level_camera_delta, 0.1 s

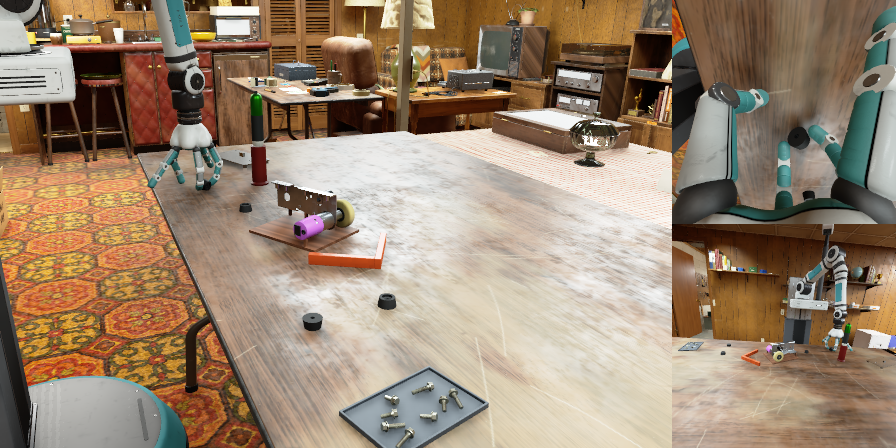R -362 417 1447, 0 100 -1, 89 0 -45, 68, tips 0 -42 146, 112 -37 130, 24 34 147, -25 34 147, -113 -37 129. Base. Camera 437, 0 35 94, 100 0 0

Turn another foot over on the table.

R505498498505500509485t500510497i494502505m495493498r505493498l506502505 B500500500
